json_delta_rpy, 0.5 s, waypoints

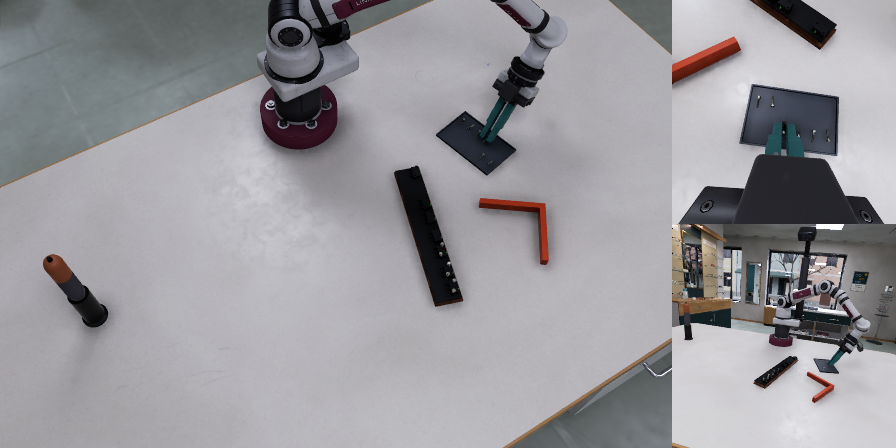R 263 324 23, 12 -48 -87, -96 -26 2, 6. Camera 888 -409 1184, -44 25 -86, 50 86 -1

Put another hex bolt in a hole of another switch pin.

{"arm": {"position": {"x": 60.6, "y": -71.1, "z": 30.7}, "rotation": {"roll": 13.8, "pitch": 26.2, "yaw": 6.1}, "grip": 0.07}}
